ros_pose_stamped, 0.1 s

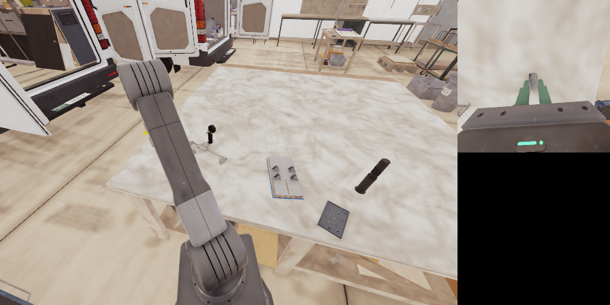R 557 153 48, 0 -1 -100, -91 42 -1, 16. Base. Camera -84 -6 736, 72 -10 -68, -13 -99 0
pose: {position: {x: 0.5567, y: 0.1528, z: 0.0477}, orientation: {x: -0.538, y: 0.843, z: -0.003, w: 0.000}}
gripper: {position: 0.0163}
base: {forward: 0.0000, left: 0.0000, turn_left: 0.000}

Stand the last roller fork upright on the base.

pose: {position: {x: 0.5562, y: 0.1516, z: 0.0484}, orientation: {x: -0.538, y: 0.843, z: -0.003, w: 0.001}}
gripper: {position: 0.0002}
base: {forward: -0.0187, left: -0.0421, turn_left: 0.000}
